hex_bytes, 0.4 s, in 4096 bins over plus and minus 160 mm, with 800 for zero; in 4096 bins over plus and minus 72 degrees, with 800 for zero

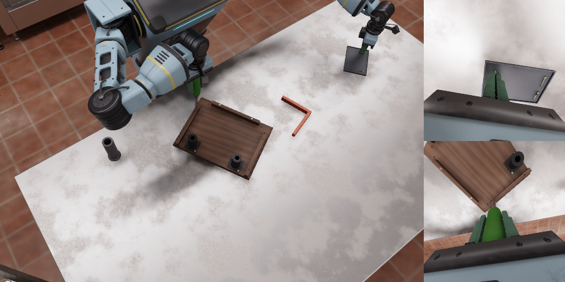R -47 1002 767, 0 100 0, -81 0 -58, 33. L 669 1185 1108, 0 100 0, -35 0 -94, 2. Base. Camera 1961, 1 88 48, 100 -1 0

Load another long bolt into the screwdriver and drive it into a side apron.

7F27FD86D800800800FFF800800800800800800FF5800800800
